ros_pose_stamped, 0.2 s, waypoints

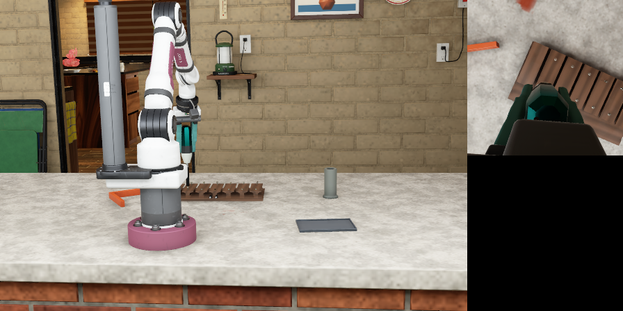R 441 15 158, 27 10 -96, 34 -94 0, 33. Camera -1460 -347 487, 98 11 -18, 11 -99 -2
pose: {position: {x: 0.4411, y: 0.0148, z: 0.1580}, orientation: {x: -0.974, y: -0.171, z: -0.145, w: 0.025}}
gripper: {position: 0.0334}

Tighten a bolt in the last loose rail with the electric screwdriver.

pose: {position: {x: 0.4412, y: 0.0140, z: 0.1571}, orientation: {x: -0.974, y: -0.171, z: -0.145, w: 0.026}}
gripper: {position: 0.0004}
